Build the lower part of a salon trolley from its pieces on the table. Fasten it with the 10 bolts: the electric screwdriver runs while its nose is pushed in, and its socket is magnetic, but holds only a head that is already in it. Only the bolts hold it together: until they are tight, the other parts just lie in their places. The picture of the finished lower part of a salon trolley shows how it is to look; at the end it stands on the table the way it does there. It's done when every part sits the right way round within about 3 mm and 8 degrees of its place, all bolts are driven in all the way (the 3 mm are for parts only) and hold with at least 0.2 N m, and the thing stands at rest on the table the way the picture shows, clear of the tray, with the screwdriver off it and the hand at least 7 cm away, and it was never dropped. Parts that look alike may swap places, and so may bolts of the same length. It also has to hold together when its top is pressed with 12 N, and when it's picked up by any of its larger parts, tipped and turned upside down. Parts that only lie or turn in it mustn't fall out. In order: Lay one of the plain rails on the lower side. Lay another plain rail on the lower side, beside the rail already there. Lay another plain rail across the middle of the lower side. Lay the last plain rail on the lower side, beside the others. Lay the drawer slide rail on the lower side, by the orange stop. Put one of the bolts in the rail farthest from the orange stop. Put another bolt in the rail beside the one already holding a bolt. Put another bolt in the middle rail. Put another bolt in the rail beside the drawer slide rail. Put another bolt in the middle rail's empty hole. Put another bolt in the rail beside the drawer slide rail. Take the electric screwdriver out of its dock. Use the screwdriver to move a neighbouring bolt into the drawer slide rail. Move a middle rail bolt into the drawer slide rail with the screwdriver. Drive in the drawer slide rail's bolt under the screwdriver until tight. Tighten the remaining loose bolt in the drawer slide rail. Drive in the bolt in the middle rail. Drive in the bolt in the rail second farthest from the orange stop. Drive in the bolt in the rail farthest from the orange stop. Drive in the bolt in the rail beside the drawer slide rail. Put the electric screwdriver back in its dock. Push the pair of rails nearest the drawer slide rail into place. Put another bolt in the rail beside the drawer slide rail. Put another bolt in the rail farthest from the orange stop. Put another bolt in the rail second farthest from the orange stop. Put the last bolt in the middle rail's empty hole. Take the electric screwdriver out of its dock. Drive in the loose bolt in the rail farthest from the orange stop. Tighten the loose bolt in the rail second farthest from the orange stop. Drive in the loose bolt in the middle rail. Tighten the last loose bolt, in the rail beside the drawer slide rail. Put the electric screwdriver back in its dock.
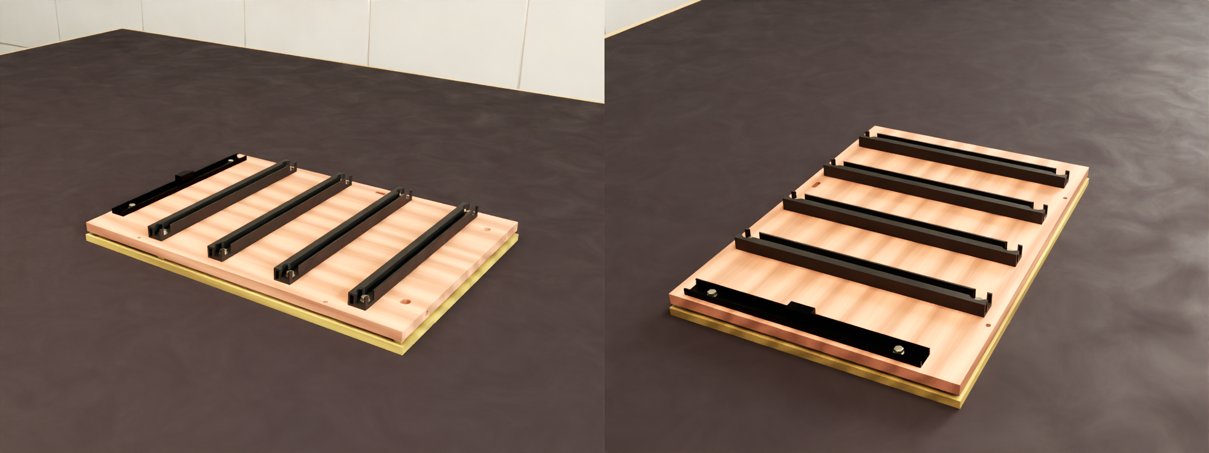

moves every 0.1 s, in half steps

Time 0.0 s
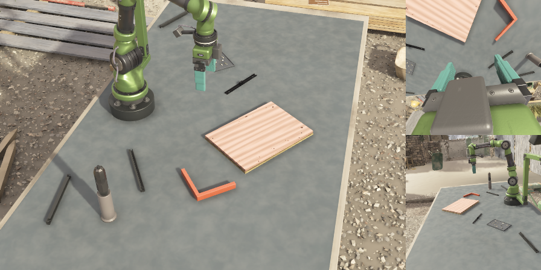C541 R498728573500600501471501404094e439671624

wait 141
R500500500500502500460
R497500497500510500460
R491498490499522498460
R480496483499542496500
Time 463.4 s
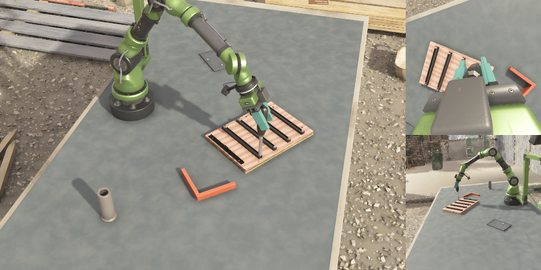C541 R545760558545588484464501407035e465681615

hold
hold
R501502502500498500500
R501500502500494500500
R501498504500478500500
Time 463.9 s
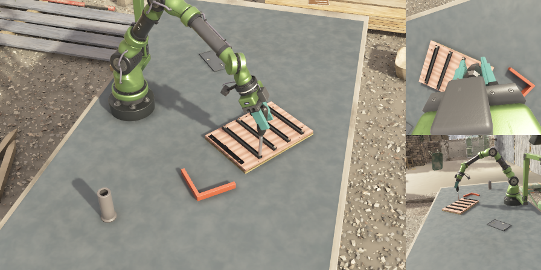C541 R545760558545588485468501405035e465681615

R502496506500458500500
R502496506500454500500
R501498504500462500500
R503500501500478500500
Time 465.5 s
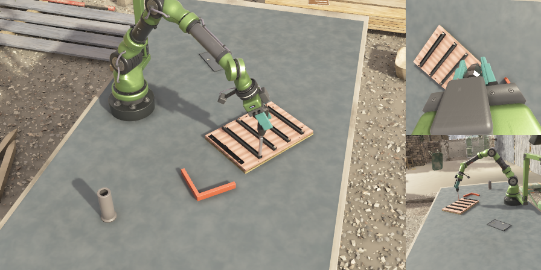C541 R546761559547588500498500400035e464683608

R499500496
hold
R496498501
hold
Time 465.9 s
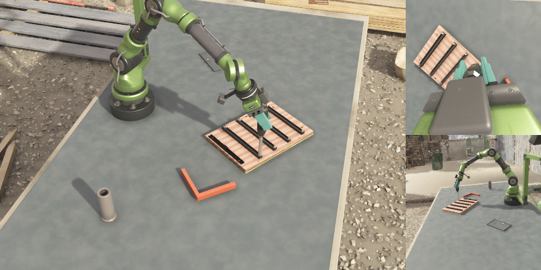C541 R546761559548588500498501400035e464683608

R499500503
R501500502
hold
R503502501
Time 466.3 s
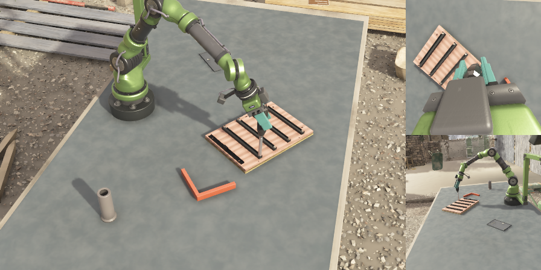C541 R546761559548588499498500400035e464683608

hold
hold
hold
hold
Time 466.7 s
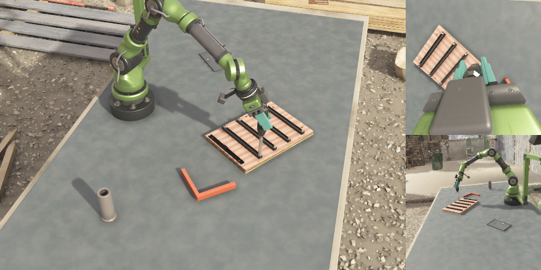C541 R546761559547588499498500400035e464683608

hold
R501502502502492499500
R499502503502484499500
R499500504502472499500
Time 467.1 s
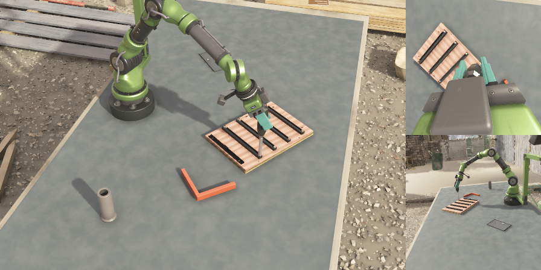C541 R546761560547588503506500400035e464683607

R499500504502462499500
R497500505502454499500
R497500505502452499500
R495500506502454499500
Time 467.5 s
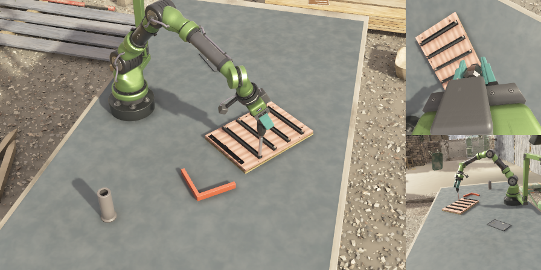C541 R545761561544588519539501408035e465687601

R495498506500456500500
R497492505500464500500
R499484503501474502500
R496476499500490500500
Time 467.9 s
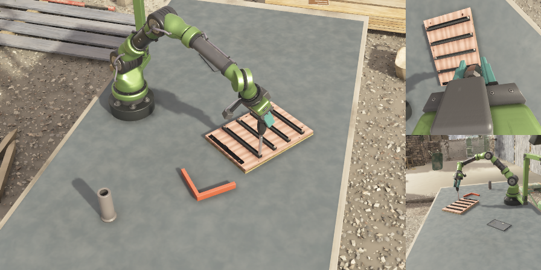C541 R545759562538588529559501420035e466691596

R492474496502506499500
R484480490500530500500
R473486487500550500500e474460544
R466492483500566500500
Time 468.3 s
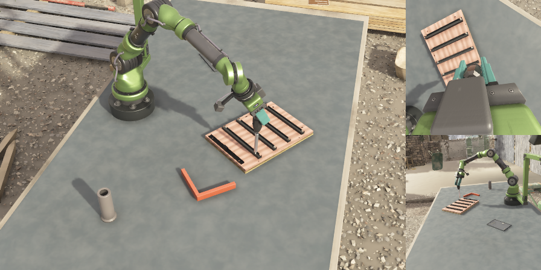C541 R541755560544588519537501407035e462685600

R460496479500576500500
R456498478501578502500
R456500478501576502500
R462506480500564500500
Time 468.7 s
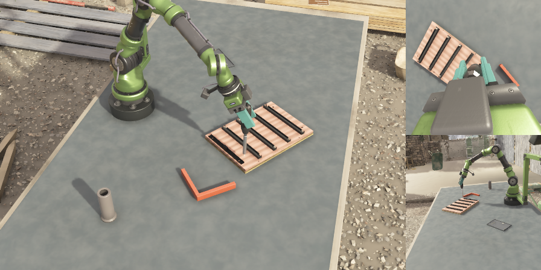C541 R533755555547588495488501401035e456678612

R471512486500550500500
R482514491500528500500
R493512498500512500500
hold
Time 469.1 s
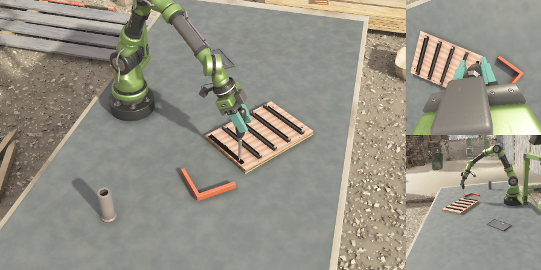C541 R529759553545588484464501407035e455676615

R501502502
hold
hold
hold
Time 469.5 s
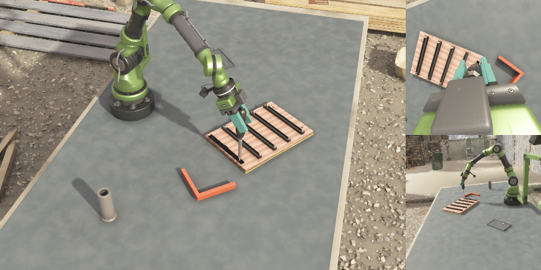C541 R529759553545588484464501407035e455676615

hold
hold
hold
hold
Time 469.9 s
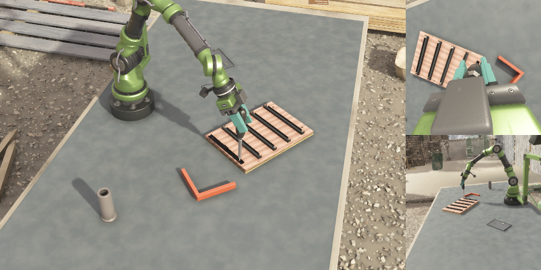C541 R529759553545588484464501407035e455676615

hold
hold
hold
hold
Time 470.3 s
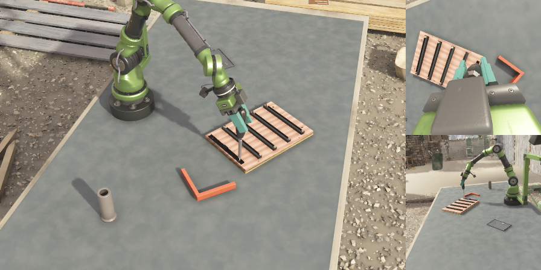C541 R529759553545588484464501407035e455676615

hold
hold
hold
hold
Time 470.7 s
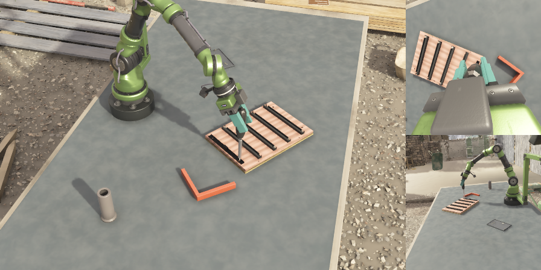C541 R529759553545588484464501407035e455676615

hold
hold
hold
hold
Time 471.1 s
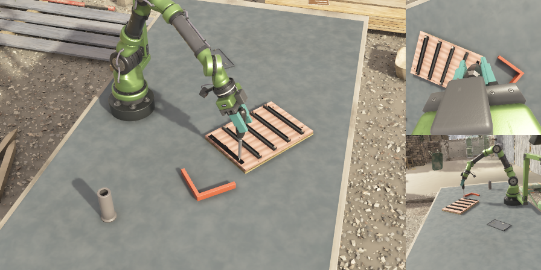C541 R529759553545588484464501407035e455676615

hold
hold
hold
hold
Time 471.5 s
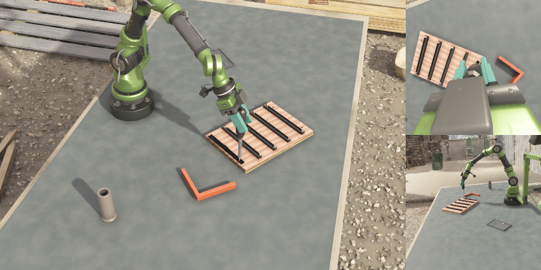C541 R529759553545588484464501407035e455676615

hold
hold
hold
hold
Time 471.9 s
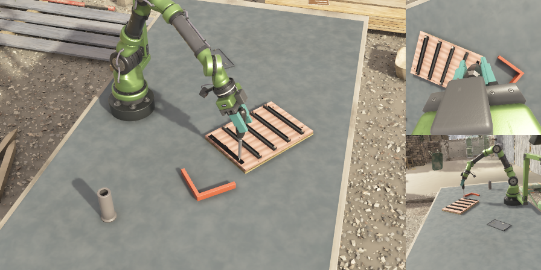C541 R529759553545588484464501407035e455676615

hold
hold
hold
hold
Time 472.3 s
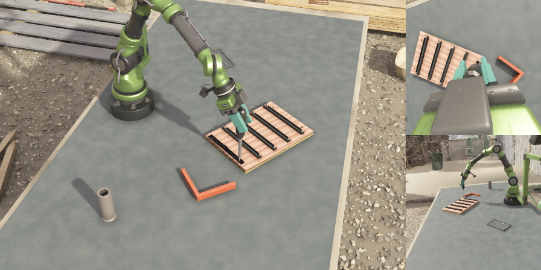C541 R529759553545588484464501407035e455676615

hold
hold
hold
hold
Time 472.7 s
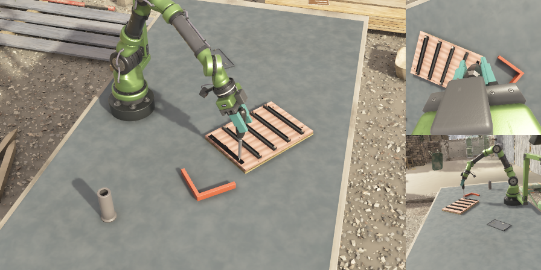C541 R529759553545588484464501407035e455676615

hold
hold
hold
hold
hold
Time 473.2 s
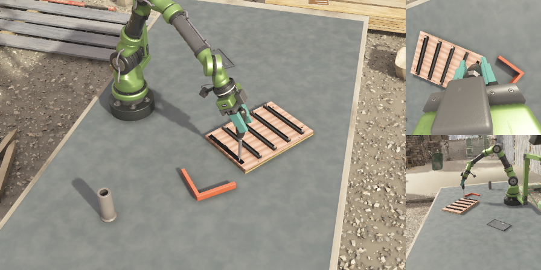C541 R529759553545588484464501407035e455676615

hold
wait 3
R497502499
R497504499
R498506501
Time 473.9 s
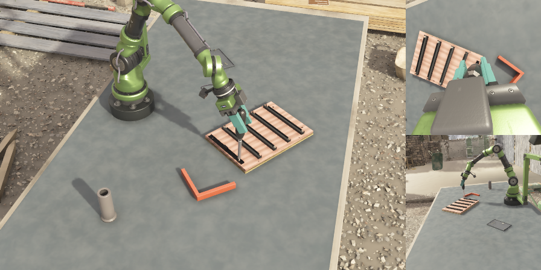C541 R528759553545588484464501407035e455676615

R498504501
R498502501
R500500500
R503500501
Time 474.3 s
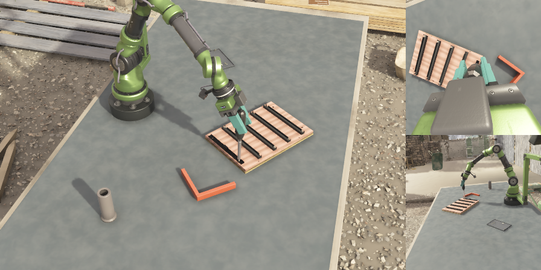C541 R528760553545588484464501407035e455676615

hold
hold
hold
R499498498
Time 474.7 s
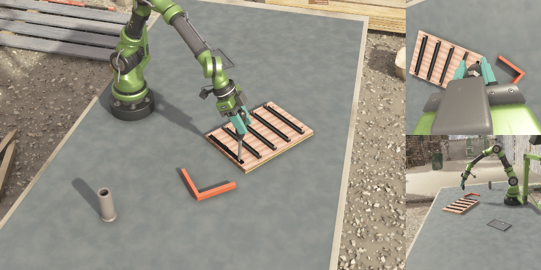C541 R528760553545588484464501407035e455676615

R499500498
hold
hold
R500500500
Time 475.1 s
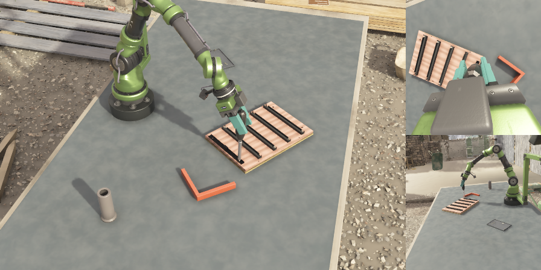C541 R528760553545588484464501407035e455677615

hold
hold
hold
hold
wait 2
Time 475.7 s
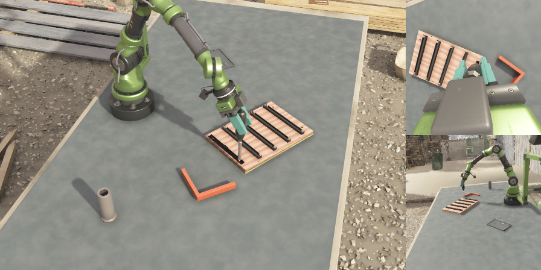C541 R528761553545588484464501407035e455677615

R498500501
R496502501
R498502501
R501500502
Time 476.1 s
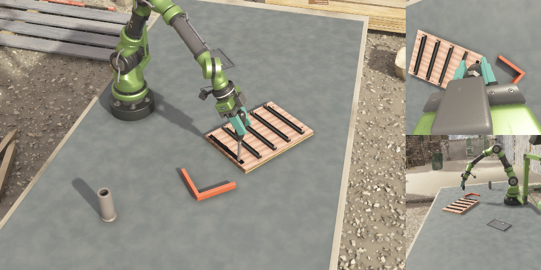C541 R528761553545588484464501407035e455677615

R503500501
R503500501
hold
R502500499
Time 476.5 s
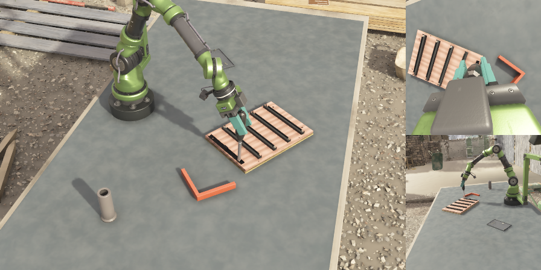C541 R528761553544588483464500407035e455677615

hold
R499500498
hold
R497500499
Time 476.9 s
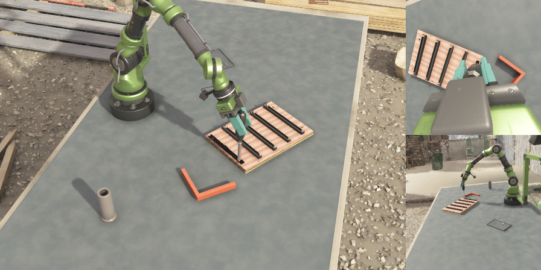C541 R528761553544588484464501407035e456677614

R498502501
R500502500
hold
hold
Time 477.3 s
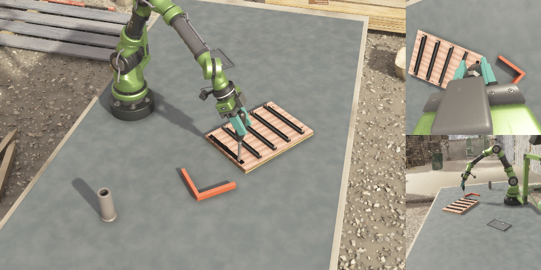C541 R528761553545588484464501407035e455677614

hold
hold
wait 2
R502500499
R502498499
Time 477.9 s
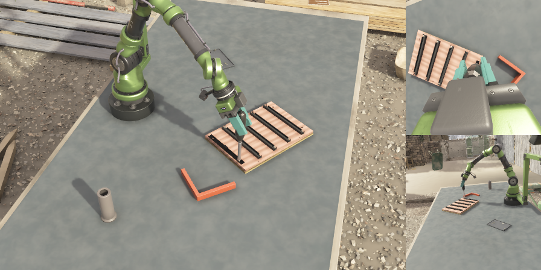C541 R528761553545588484464501407035e455677614

hold
R497500499
R498500501
R496500501
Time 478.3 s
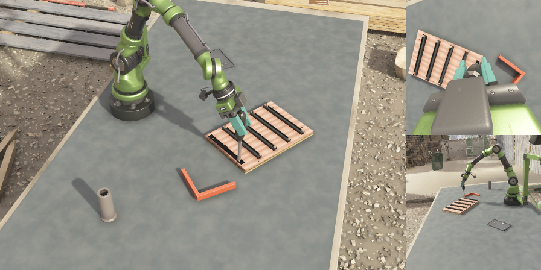C541 R528761553545588484464501407035e455677614

R499500503
hold
R503500501
hold
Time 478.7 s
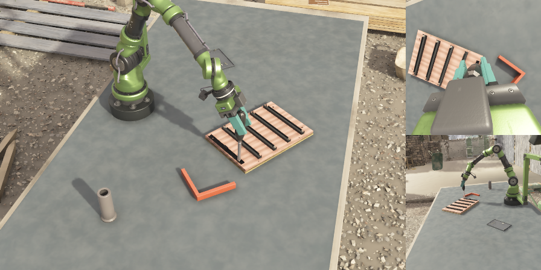C541 R528761553545588483464501407035e455676615

R502500499
hold
R499502498
hold
